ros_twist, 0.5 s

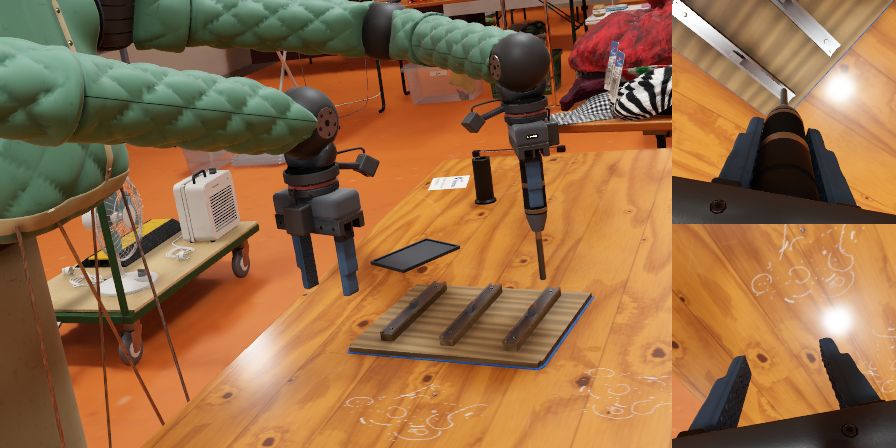R 660 -191 201, 0 0 -100, 94 -34 0, 60. L 839 205 186, 0 1 -100, -34 94 1, 35. Camera 1190 -1274 635, -41 87 -29, 91 38 -15

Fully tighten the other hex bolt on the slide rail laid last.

right_twist: {linear: {x: 0.000, y: 0.000, z: 0.000}, angular: {x: 0.00, y: 0.00, z: 0.00}}
right_gripper: {position: 0.060}
left_twist: {linear: {x: 0.007, y: 0.001, z: -0.008}, angular: {x: 0.00, y: 0.00, z: 0.00}}
left_gripper: {position: 0.000}
